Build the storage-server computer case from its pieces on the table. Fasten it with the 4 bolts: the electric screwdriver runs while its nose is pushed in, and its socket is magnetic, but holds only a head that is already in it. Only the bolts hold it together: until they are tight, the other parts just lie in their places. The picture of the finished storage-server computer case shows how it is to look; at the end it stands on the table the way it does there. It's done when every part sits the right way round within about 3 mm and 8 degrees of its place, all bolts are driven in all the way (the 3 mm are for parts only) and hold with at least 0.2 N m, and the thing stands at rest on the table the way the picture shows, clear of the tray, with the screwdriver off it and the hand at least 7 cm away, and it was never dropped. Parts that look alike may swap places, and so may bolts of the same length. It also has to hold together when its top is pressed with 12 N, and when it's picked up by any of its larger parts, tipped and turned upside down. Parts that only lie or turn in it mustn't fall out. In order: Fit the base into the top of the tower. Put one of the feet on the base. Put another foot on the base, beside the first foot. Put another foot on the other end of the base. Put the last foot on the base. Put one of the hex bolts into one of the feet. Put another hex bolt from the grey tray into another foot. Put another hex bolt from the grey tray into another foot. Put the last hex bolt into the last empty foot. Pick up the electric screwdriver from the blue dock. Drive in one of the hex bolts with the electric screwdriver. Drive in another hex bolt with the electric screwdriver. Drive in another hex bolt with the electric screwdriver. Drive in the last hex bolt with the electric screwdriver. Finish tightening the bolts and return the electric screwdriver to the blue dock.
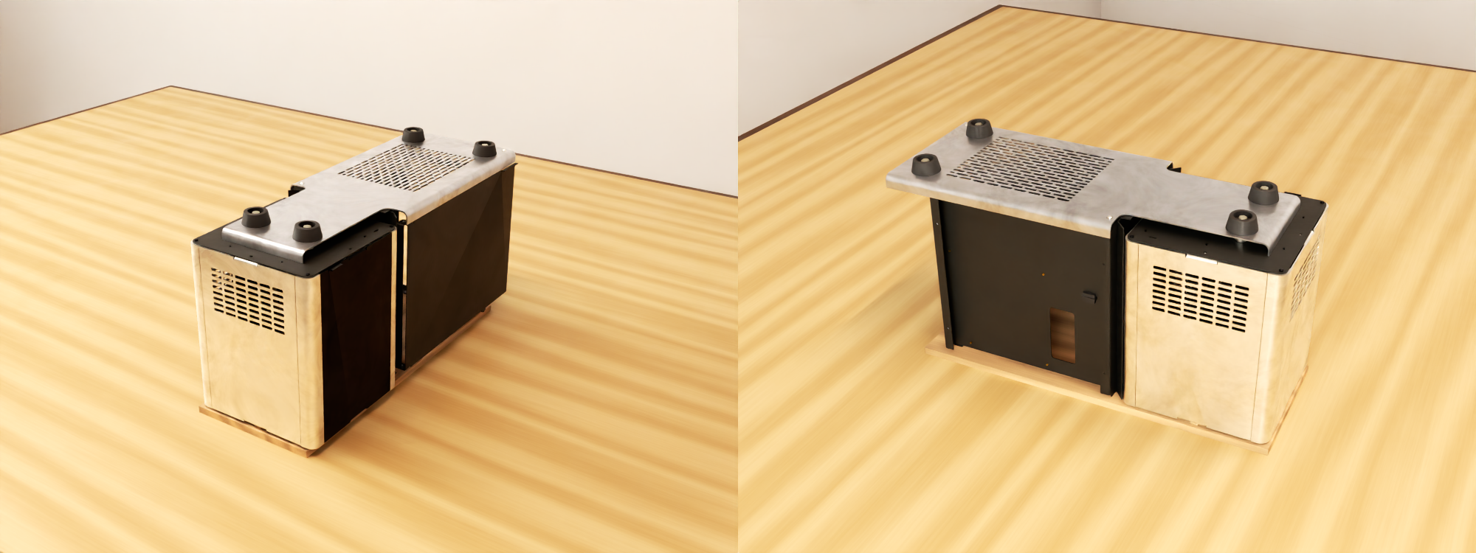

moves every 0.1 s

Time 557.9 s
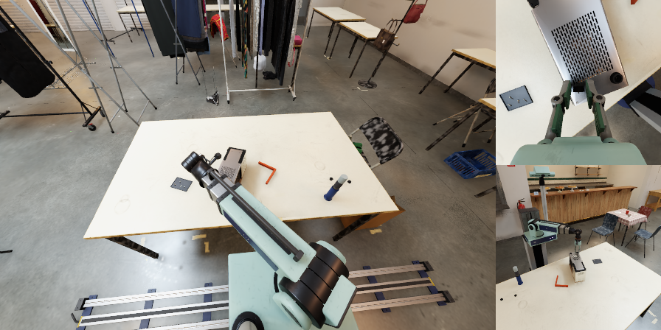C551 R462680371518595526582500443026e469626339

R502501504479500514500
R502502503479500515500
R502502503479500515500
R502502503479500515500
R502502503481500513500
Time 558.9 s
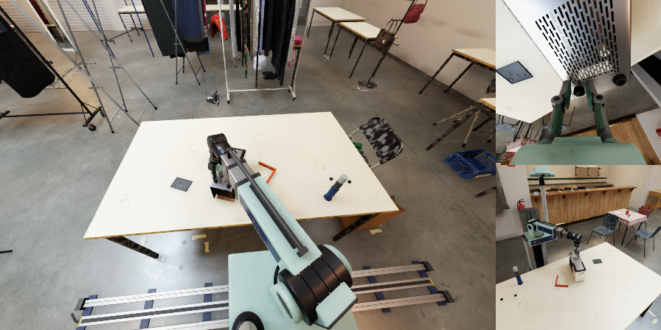C551 R463682373487598482583500444026e483625362

R500501500499500500500
hold
hold
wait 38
R500500499
hold
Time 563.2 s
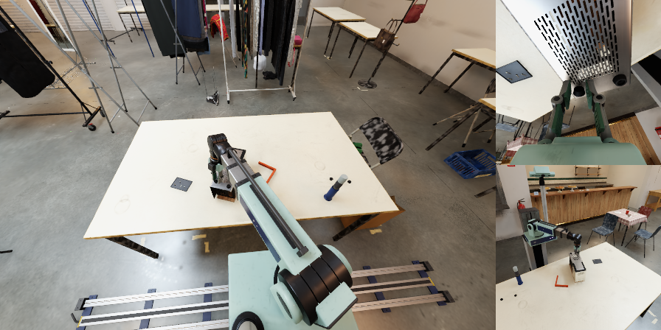C551 R463682373487597481583500444026e483626363

hold
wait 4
R501500500500500500488
hold
hold
R500500500
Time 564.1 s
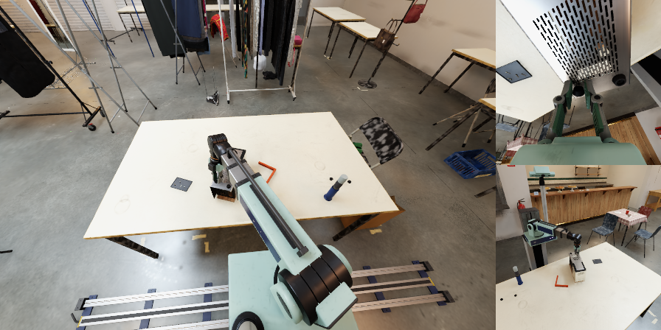C551 R463682373487597481583500444020e483626363

hold
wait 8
R500499500501500500500
R500499500502500499500
R499498500506500496500
R499497499511500492500
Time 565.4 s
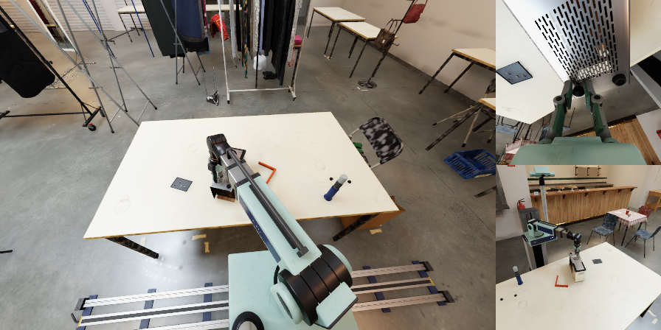C551 R463681373489598485582500443020e483625362

R498496498517500488500
R498494497522500484500
R498493496526500482500
R497492496528500481500
R497492496529499480500
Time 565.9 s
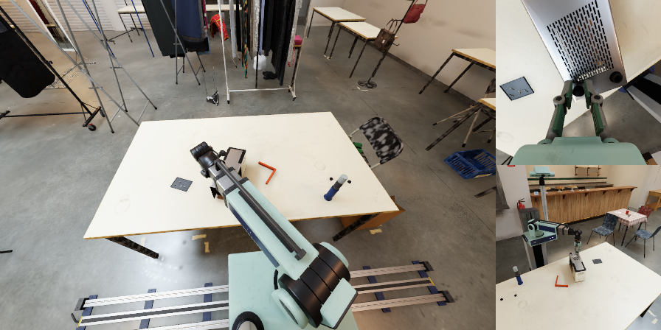C551 R463680372508599512582500443021e473623346

R497493496529499480500
R497494496529500480500
R496495495529500480500
R496496495529500480500
R496497495529499480500
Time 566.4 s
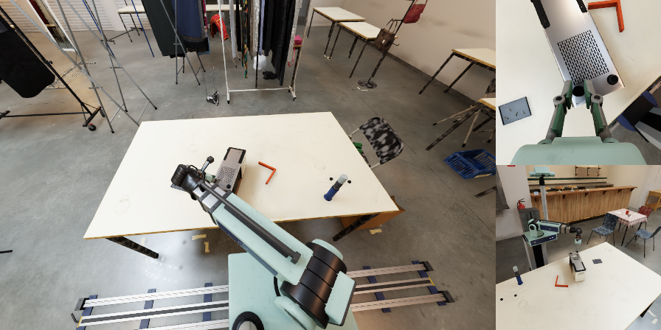C551 R461677370536578551582500443021e461630327

R497498496529499480500
R497499496529500480500
R496500496529500480500
R495500496529500480500
R495501495528499481500
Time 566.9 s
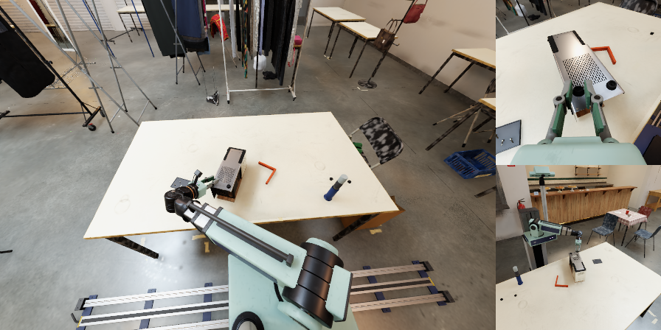C551 R460677368552540575582500443021e452647315

R496501495527499481500
R496502496524500483500
R497502497520500486500
R497502498514500490500
R499501498509500494500
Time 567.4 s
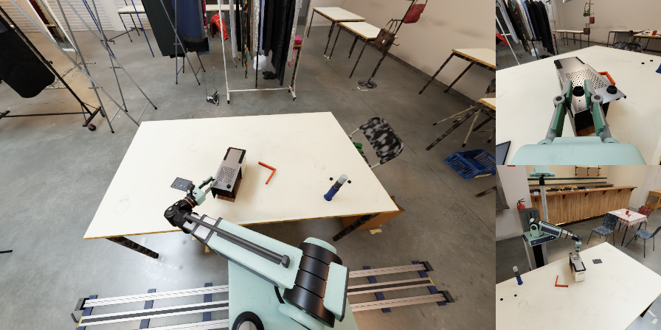C551 R459678367556507583583500444020e448664310

hold
hold
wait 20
R500501500
R500503500
R500506500
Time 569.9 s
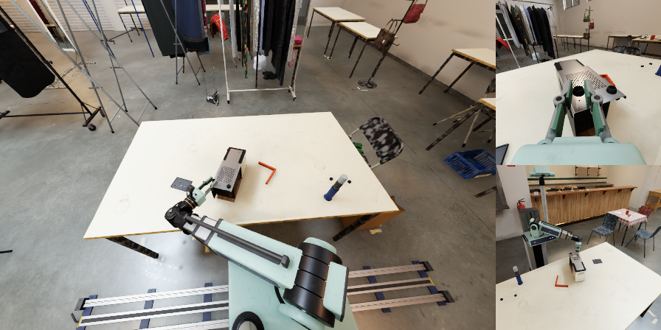C551 R459678367556503583583500444020e447667310

R500509500
R500512500
R500512500
R500510500
R500507500
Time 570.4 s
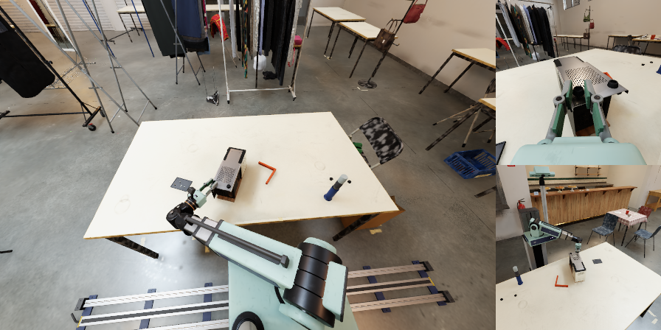C551 R459682367556503583583500444020e447670310

hold
hold
R501501500500500500514
hold
hold
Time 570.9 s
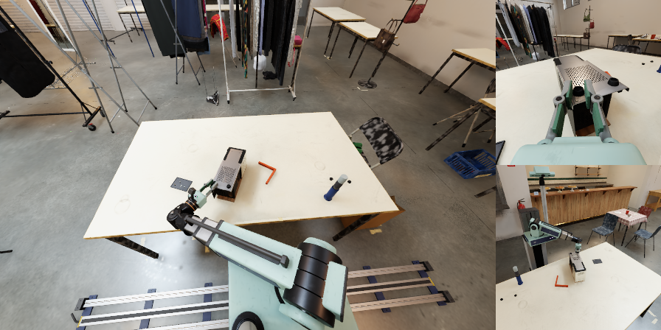C551 R459683367556503583583500444026e447671310

hold
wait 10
R499499500
R499497499
R498494498
R498491497
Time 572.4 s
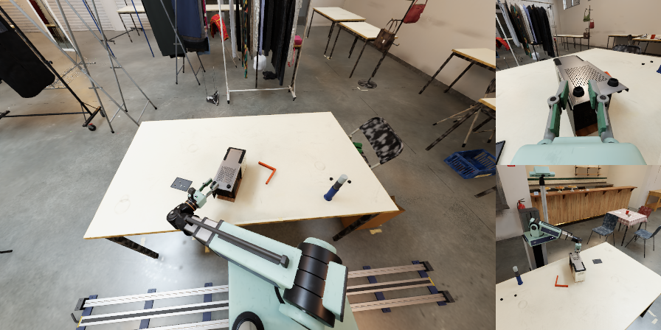C551 R459682367556503583583500444035e447671310

R498490497
R498492497
hold
R499498499
hold
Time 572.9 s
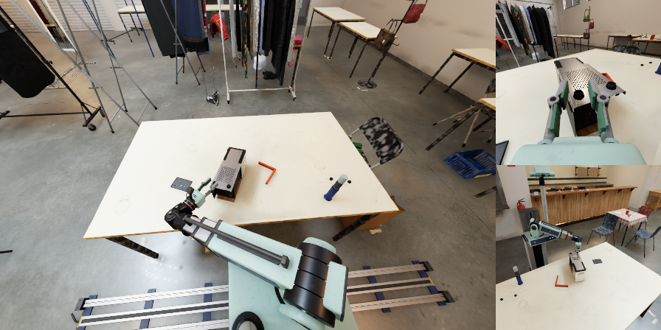C551 R458680366556503583583500444035e447668309

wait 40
R500498501501500500500
R501495501501500501504
R505486502502501503500
R509475503503502507500
R520468504504504513496
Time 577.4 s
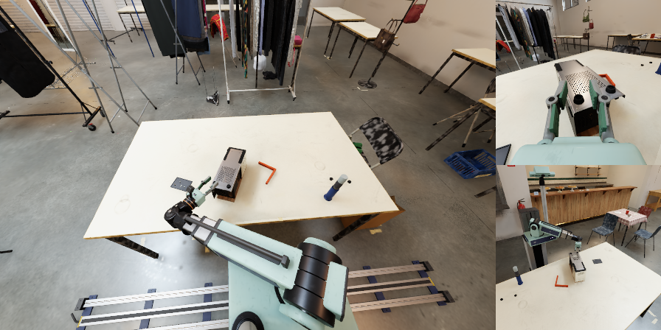C551 R459677366556503582582502443038e448665309

R532466506506506519500
R543474508507509524500
R549485510508512527500
R553495511509514528500
R554501512510516528500
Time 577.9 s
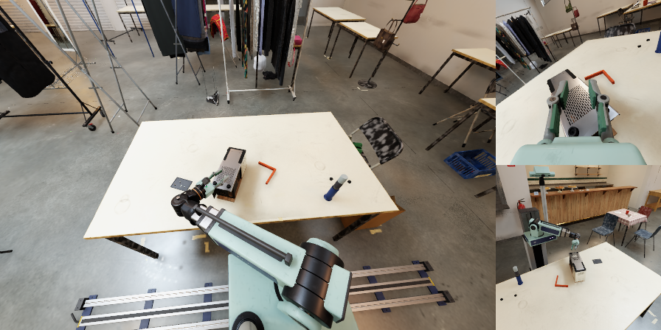C551 R475667370564516576569533435036e459651314

R555504512511517528500
R553505512511518528500
R552505513511520527500
R551505515512521526500
R550506516512522525500
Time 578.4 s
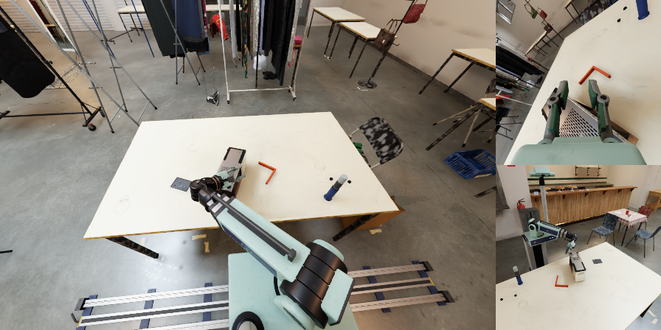C551 R494669375571530563537560429036e473645324

R549506516513522524500
R549506514514523523500
R550506513514524522500
R550506512514525521500
R551505511515525520500
